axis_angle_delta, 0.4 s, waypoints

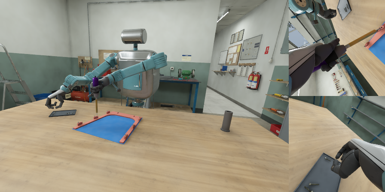R 680 -279 33, 21 20 -96, 70 -71 1, 0, tips 18 37 107, 19 57 108, 6 43 74. L 657 40 183, 88 32 -36, -33 94 4, 0, tips 66 -96 79, 21 -30 75, 5 -27 62. Base. Camera 1187 598 353, -89 -40 -24, -42 91 4

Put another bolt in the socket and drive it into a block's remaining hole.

right position: 0.0 0.0 0.0; thumb: -0.1 0.0 0.0; index: 0.0 0.0 0.0; middle: 0.0 0.0 0.0
left position: 0.0 -0.1 -0.2; rotation: -0.41 0.91 -0.05 0.2; gripper: 0.0; thumb: -0.1 0.0 0.1; index: 0.0 0.0 -0.8; middle: 0.0 -0.5 -0.5
